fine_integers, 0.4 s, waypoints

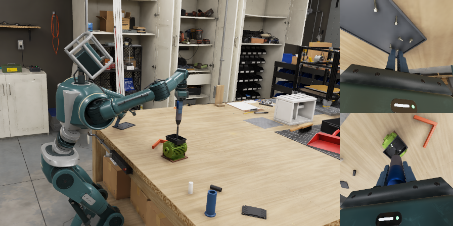R 536 -176 286, 0 0 -100, 35 94 0, 35. L 395 444 18, -30 22 -93, -60 -80 0, 7. Base. Camera -424 -1723 795, 48 83 -28, 87 -49 6
53615,-17614,28574,-5507,-30901,-27,3503,39519,44447,1790,-28183,9401,5526,734,0,0,0

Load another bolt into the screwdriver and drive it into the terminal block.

53748,-17640,28548,-5516,-30924,-31,7,39515,44451,1787,-28188,9402,5511,867,-1,1,0
